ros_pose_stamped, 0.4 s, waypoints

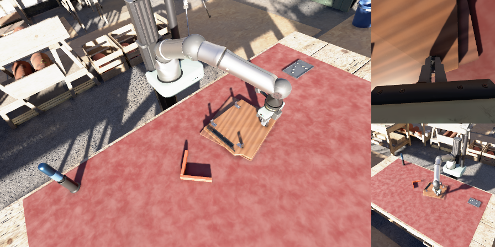R 668 127 33, -12 0 -99, 0 100 0, 6. Base. Camera 1001 -423 808, -57 27 -77, 58 80 -15
pose: {position: {x: 0.6684, y: 0.1275, z: 0.0333}, orientation: {x: -0.002, y: -0.998, z: 0.001, w: 0.059}}
gripper: {position: 0.0061}
base: {forward: 0.0000, left: 0.0000, turn_left: 0.000}

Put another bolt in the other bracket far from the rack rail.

pose: {position: {x: 0.6681, y: 0.1275, z: 0.0333}, orientation: {x: -0.002, y: -0.998, z: 0.001, w: 0.060}}
gripper: {position: 0.0101}
